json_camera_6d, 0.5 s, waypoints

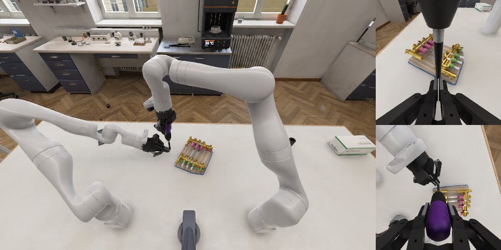R -106 17 717, 0 68 73, 51 -63 59, 35. L -130 145 851, 84 33 43, 6 73 -68, 2. Camera 826, 0 -68 -73
{"right": {"position": [-0.106, 0.017, 0.717], "rotation": [-0.859, -0.377, 0.348, 0.513, -0.628, 0.586], "gripper": 0.035}, "left": {"position": [-0.130, 0.145, 0.851], "rotation": [0.543, -0.596, -0.591, 0.063, 0.731, -0.680], "gripper": 0.002}}

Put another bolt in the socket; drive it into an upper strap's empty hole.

{"right": {"position": [-0.106, 0.017, 0.716], "rotation": [-0.861, -0.375, 0.343, 0.508, -0.629, 0.588], "gripper": 0.000}, "left": {"position": [-0.130, 0.145, 0.851], "rotation": [0.550, -0.594, -0.587, 0.060, 0.729, -0.682], "gripper": 0.016}}
